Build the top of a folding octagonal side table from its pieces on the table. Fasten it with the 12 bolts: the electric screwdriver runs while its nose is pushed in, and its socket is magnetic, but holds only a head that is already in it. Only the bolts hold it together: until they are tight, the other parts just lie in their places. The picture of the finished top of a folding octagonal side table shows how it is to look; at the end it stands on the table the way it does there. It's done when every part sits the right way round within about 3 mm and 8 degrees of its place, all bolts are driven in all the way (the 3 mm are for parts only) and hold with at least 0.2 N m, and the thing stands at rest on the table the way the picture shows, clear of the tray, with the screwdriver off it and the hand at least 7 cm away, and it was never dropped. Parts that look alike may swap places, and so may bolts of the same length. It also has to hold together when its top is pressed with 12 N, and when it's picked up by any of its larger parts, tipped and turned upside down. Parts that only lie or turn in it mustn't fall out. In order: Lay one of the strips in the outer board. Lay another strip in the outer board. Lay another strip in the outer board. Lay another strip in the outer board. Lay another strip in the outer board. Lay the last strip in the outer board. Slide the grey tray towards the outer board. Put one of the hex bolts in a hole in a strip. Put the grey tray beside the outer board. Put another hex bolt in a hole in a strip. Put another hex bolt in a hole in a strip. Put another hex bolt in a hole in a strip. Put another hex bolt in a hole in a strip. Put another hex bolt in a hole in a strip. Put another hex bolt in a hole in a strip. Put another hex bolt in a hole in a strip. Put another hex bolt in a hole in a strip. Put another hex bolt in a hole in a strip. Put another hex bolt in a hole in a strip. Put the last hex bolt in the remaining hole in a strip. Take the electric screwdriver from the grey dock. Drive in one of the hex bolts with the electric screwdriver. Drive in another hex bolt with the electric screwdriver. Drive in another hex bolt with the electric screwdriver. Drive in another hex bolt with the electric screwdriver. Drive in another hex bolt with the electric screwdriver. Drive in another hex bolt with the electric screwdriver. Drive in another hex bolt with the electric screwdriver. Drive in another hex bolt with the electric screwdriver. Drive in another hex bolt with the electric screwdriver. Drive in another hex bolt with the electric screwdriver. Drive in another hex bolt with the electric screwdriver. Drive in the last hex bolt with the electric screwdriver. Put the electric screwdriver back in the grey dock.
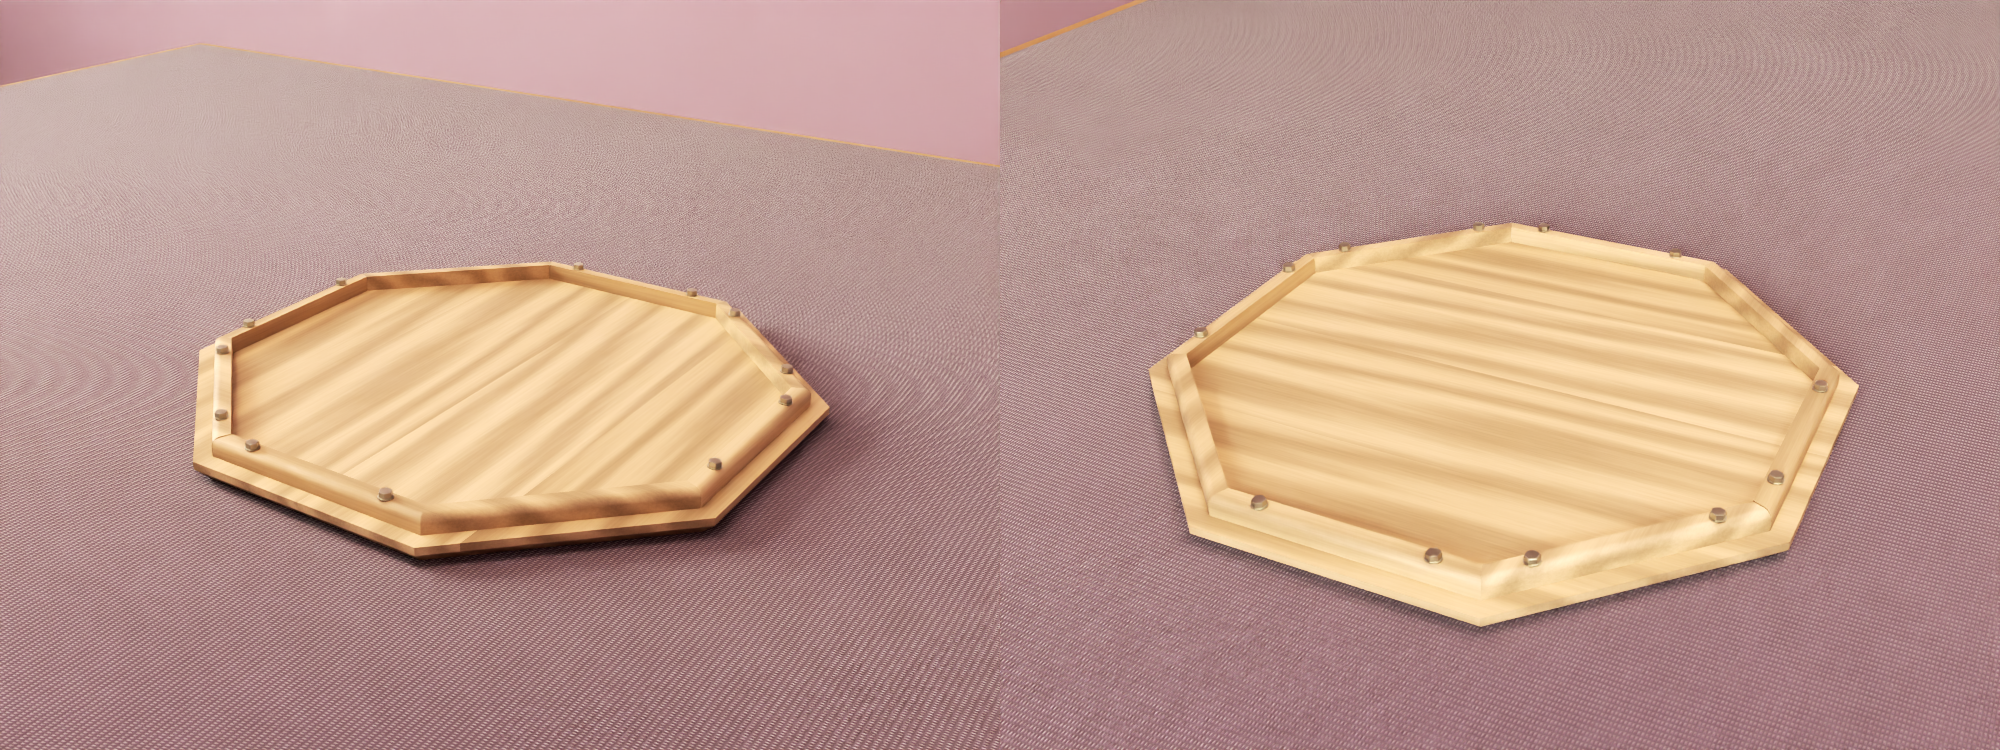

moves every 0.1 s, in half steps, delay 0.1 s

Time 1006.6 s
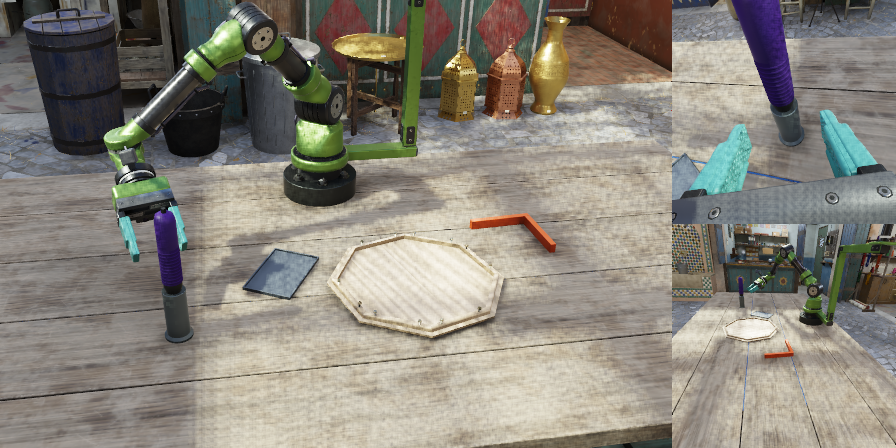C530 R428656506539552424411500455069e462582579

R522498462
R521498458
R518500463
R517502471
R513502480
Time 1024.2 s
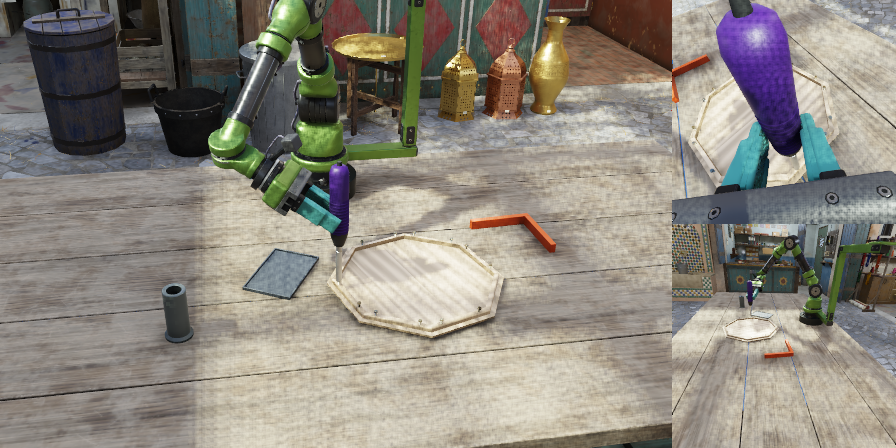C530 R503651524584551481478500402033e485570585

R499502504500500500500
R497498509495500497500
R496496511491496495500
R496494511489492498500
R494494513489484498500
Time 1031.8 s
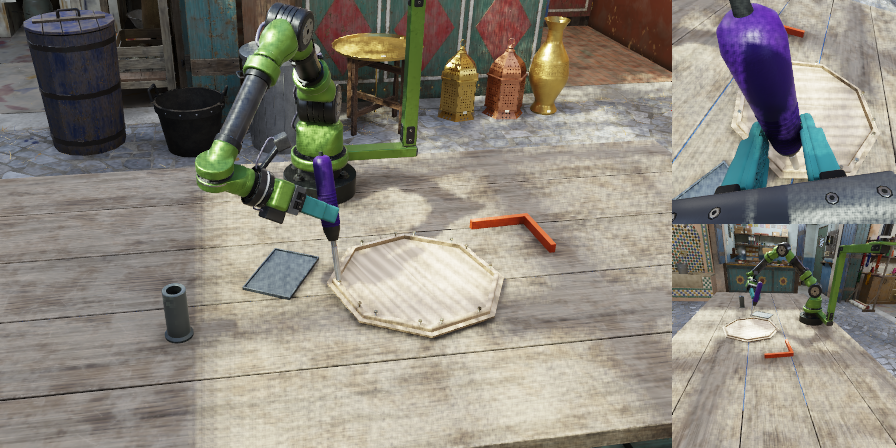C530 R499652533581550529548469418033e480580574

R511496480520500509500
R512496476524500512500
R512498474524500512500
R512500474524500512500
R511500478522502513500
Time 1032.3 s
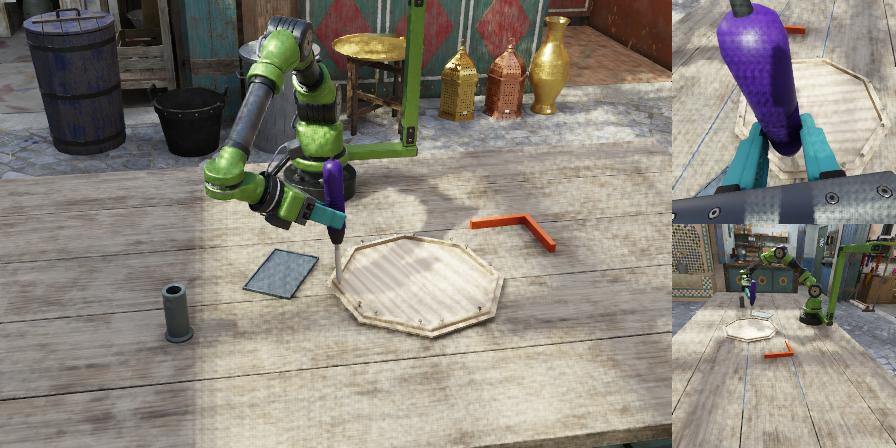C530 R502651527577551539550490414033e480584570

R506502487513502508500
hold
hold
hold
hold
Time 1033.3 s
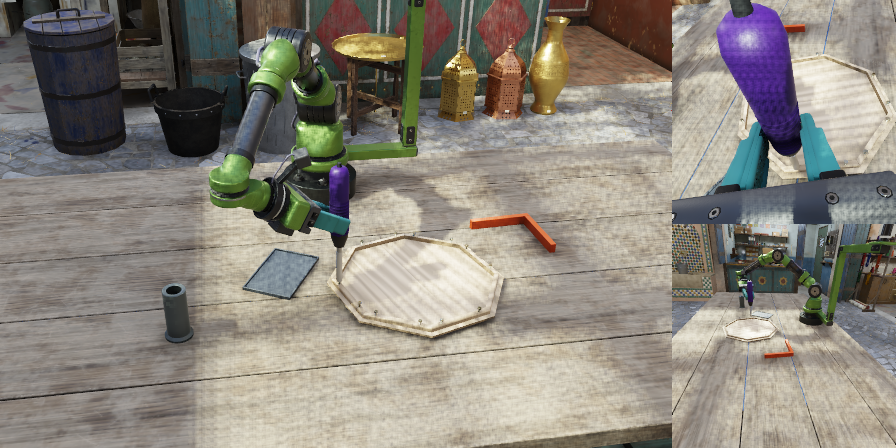C530 R503651525575551543550500413033e479588567

R500508500
R500508500
R500508500
hold
hold
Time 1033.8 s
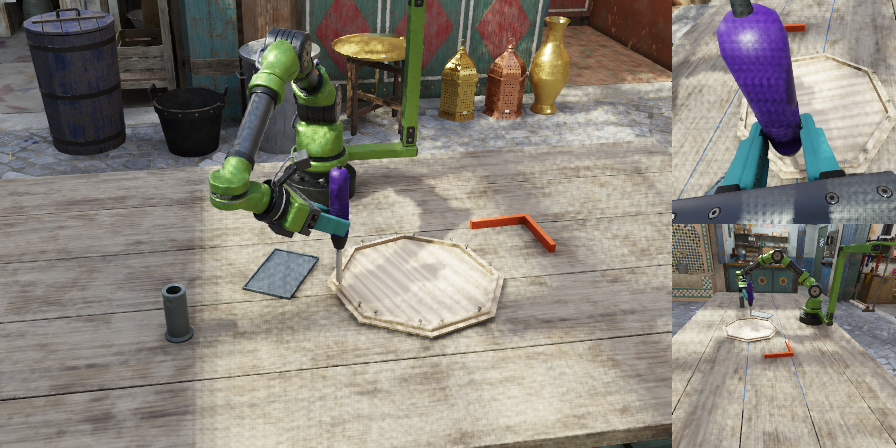C530 R503652525575551543550500413033e479588567

R500506500
hold
R498506500
hold
R500506500500500502500
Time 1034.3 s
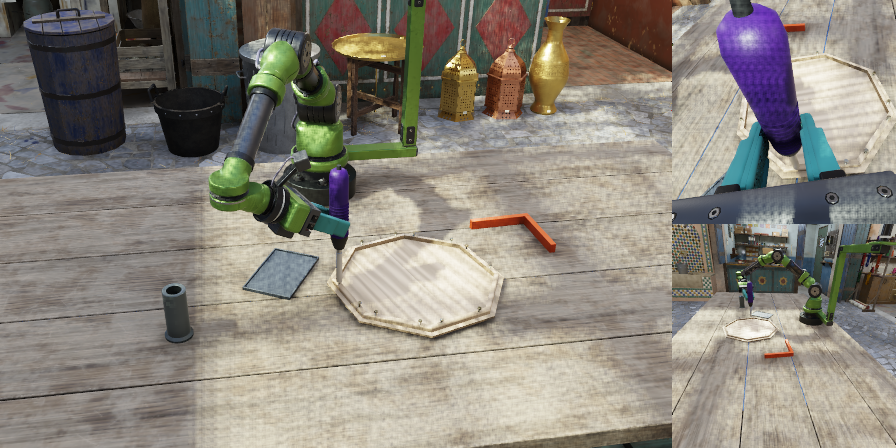C530 R503652525575550543550500413033e479588567

R500506500
hold
R500506500
hold
hold
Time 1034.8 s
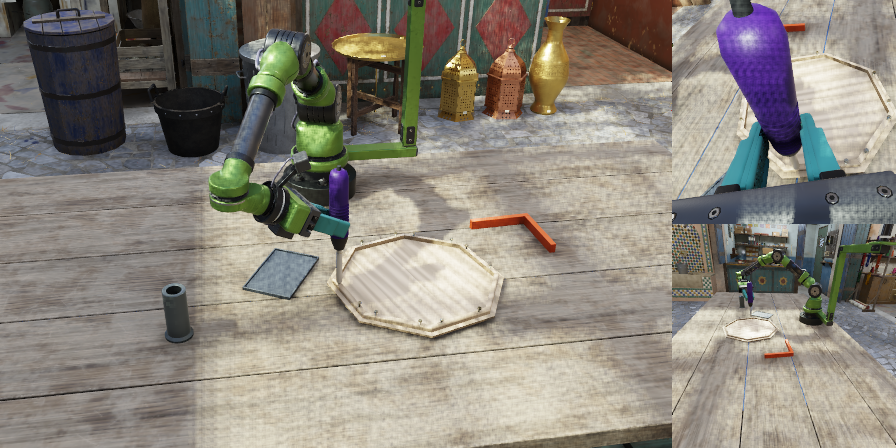C530 R503653524575550543550500413033e479589566

R500506502
hold
R502506502
R502506500
hold
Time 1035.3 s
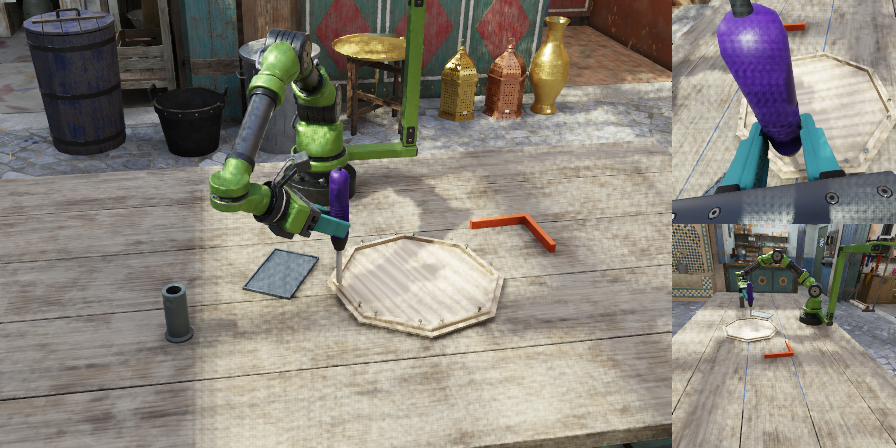C530 R503653524575551543550500413033e479588566

R500506500
hold
hold
R500506500
hold
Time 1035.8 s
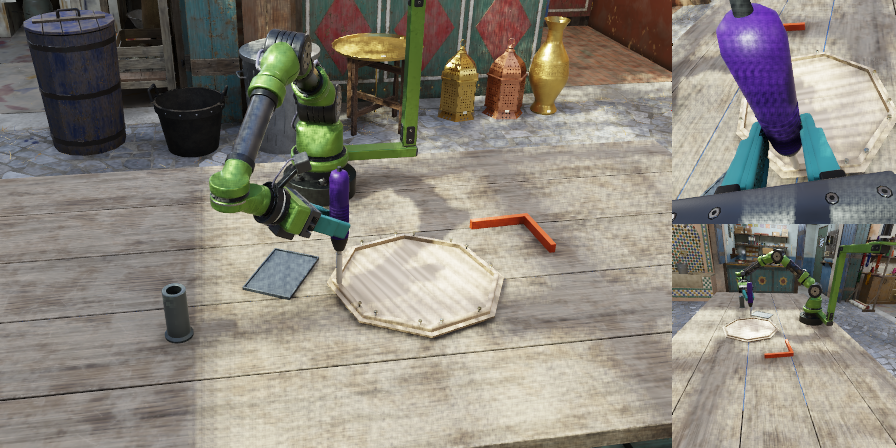C530 R503653524575551543550500413033e479589566

hold
R500506502
hold
hold
hold
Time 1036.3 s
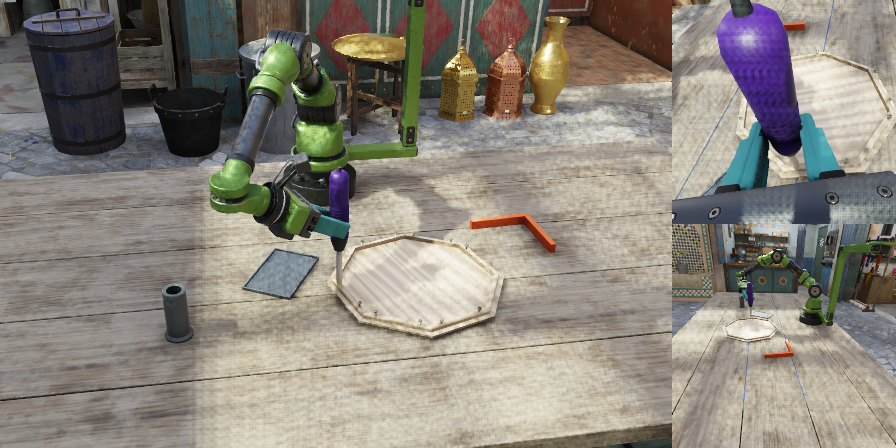C530 R503653524575551543550500413033e479589566

hold
R502508502
hold
hold
R500506500
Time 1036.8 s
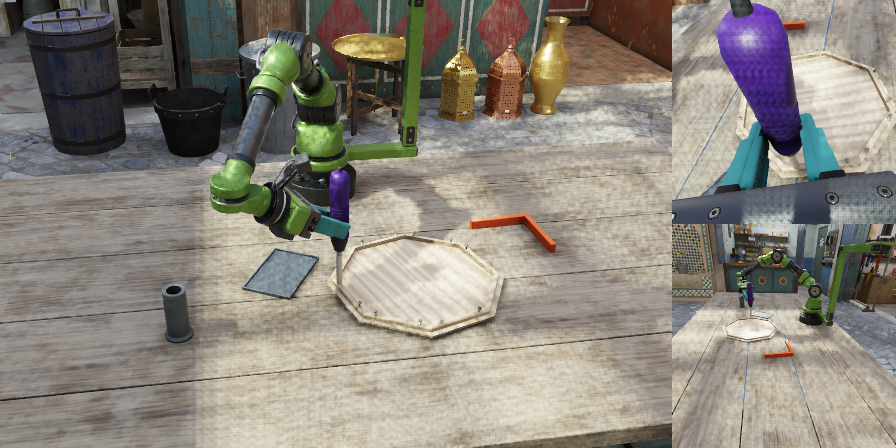C530 R503653524575551543550500413033e479589566

hold
hold
R500506502
hold
R500506500
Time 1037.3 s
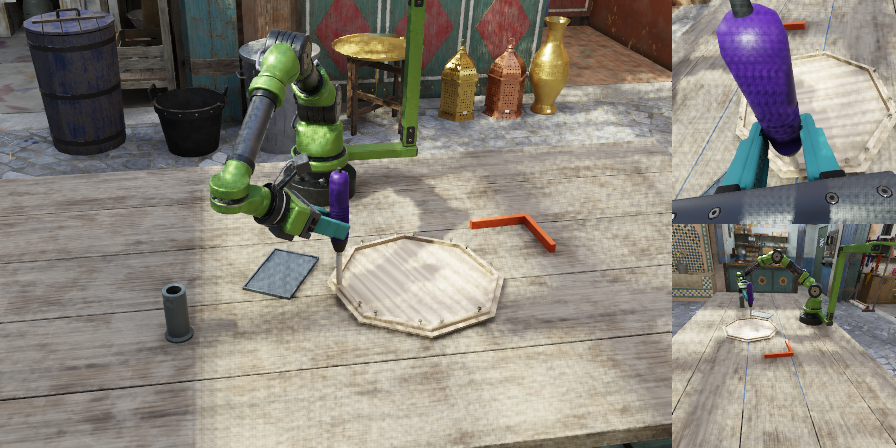C530 R503654524575551543550500413033e479589566

hold
hold
hold
hold
hold
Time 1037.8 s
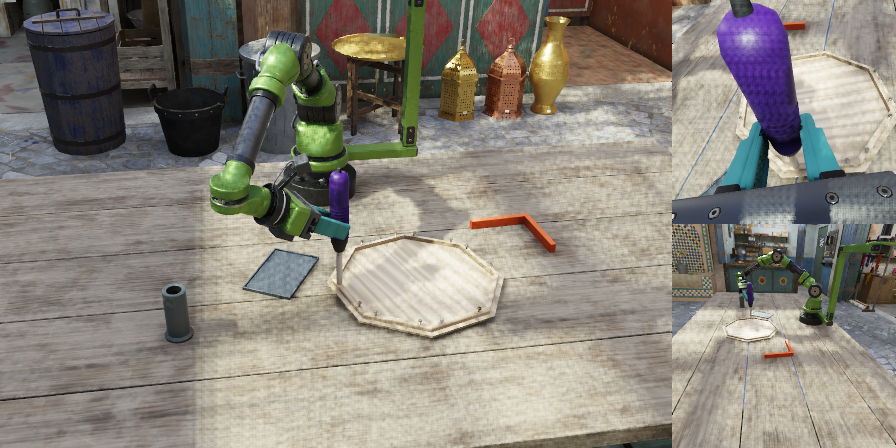C530 R503654524575551543550500413033e479589566

hold
hold
hold
hold
hold
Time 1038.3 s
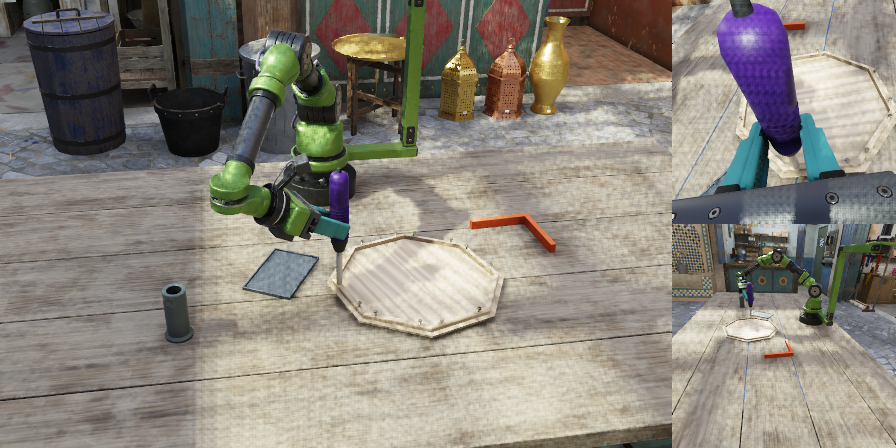C530 R503654524575551543550500413033e479589566

hold
hold
hold
hold
hold
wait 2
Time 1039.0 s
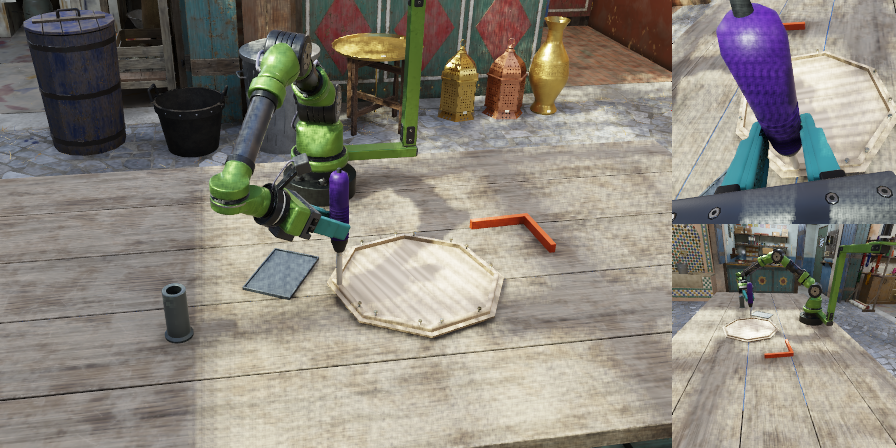C530 R503654524575550543550500413033e479589566

hold
hold
hold
hold
hold
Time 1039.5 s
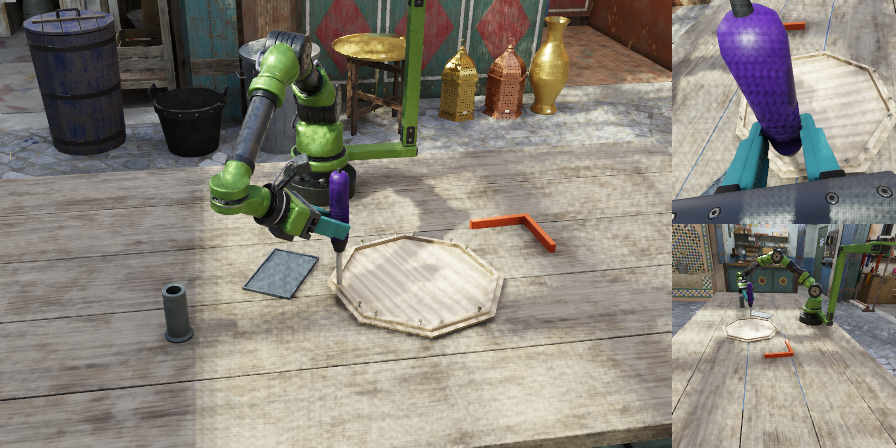C530 R503654524575550543550500413033e479589566

hold
hold
hold
hold
hold
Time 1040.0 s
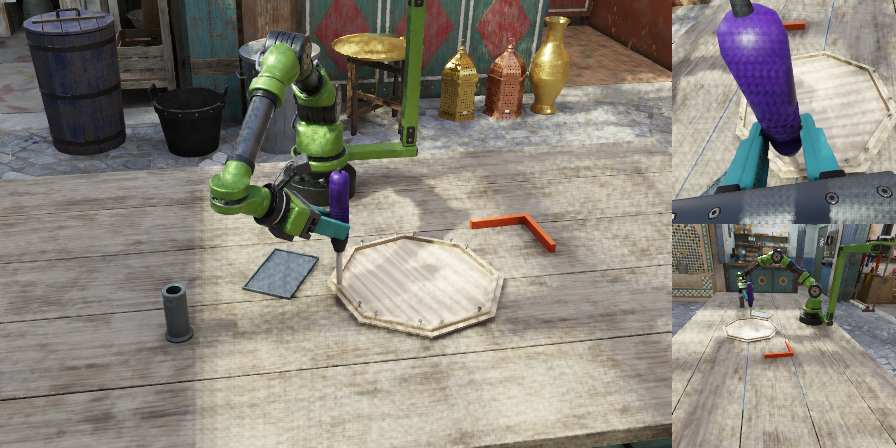C530 R503654524575550543550500413033e479589566

hold
hold
hold
hold
hold
